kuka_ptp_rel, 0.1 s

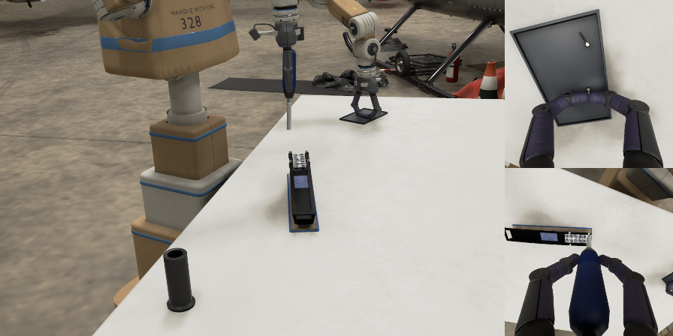R joints 114 10 -111 72 -81 26 31, 463 -165 242, 1 1 -100, -49 87 0, 26, tips 0 -21 146, 0 21 146. L joints 84 32 -119 61 -58 9 -77, 458 365 1, 0 0 -100, 94 -35 0, 0, tips 0 7 129, 0 -7 129. Torso joints 500. Base. Camera 1106 -1340 558, -51 78 -37, 85 52 -6

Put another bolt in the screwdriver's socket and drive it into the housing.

R: PTP_REL {A1 0.00, A2 0.03, A3 0.02, A4 0.05, A5 0.00, A6 -0.02, A7 0.03}
R: GRIP(11.1)
L: PTP_REL {A1 0.54, A2 0.41, A3 0.15, A4 0.83, A5 -0.44, A6 -0.16, A7 0.20}
